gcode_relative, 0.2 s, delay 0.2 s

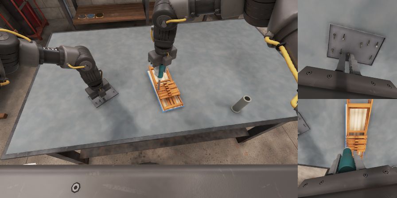R 570 -56 195, 2 0 -100, 50 -86 1, 35. L 535 253 15, 0 0 -100, 66 -75 0, 12. Base. Head 0 58. Camera 119 0 677, 53 0 -85, 0 -100 0

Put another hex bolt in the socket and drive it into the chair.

T1 G91 G1 X-1.4 Y0.0 Z-0.4 A0.0 B0.0 C0.0 S0.0
